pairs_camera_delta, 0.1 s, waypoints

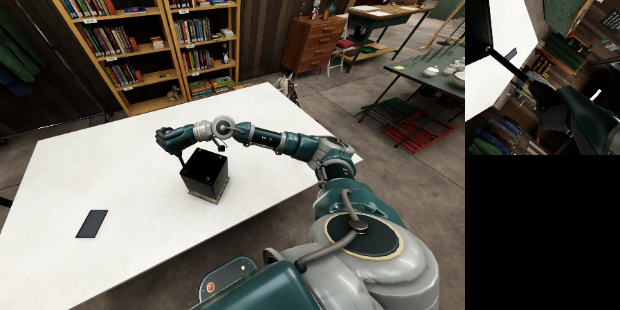R -240 -62 514, -85 -34 41, -50 76 -42, 0, tips 37 65 102, 20 35 72, 5 34 72, -9 29 68, -20 28 66. Base. Head -25 52. Camera 715, 0 -61 -79

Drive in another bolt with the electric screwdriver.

position x=+1 y=+5 z=+1 rotation rx=+1.1 ry=-0.2 rz=+0.2 thumb thumb_x=-3 thumb_y=+7 thumb_z=-5 index index_x=+2 index_y=+7 index_z=-18 middle middle_x=+0 middle_y=+10 middle_z=-19 ring ring_x=-1 ring_y=+12 ring_z=-19 little little_x=-1 little_y=+11 little_z=-19 | base forward=+0 left=+0 turn_left=+0.0 | head pan=-0.2 tilt=+0.0
